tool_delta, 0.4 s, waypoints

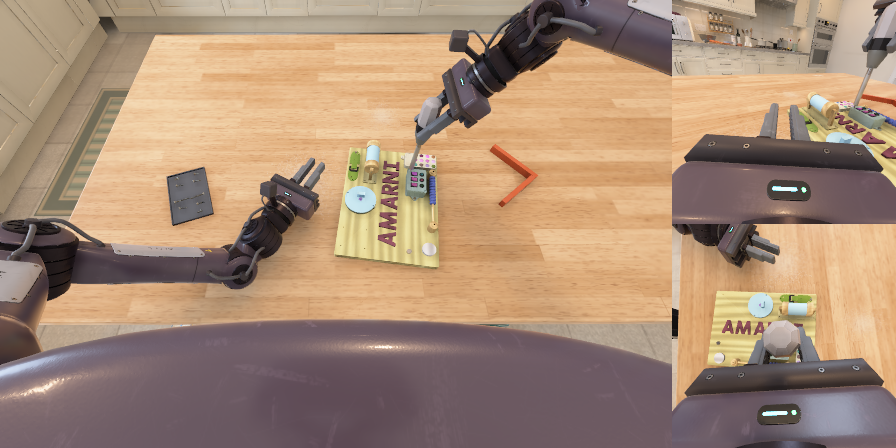R 175 447 457, -58 82 0, 0 0 100, 34. L -47 550 439, 50 -1 87, 87 0 -50, 16. Base. Head 0 62. Camera 630, 0 89 47, 100 0 0

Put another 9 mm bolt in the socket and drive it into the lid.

R503503497500500500466 L500500500 B500500500 E500499
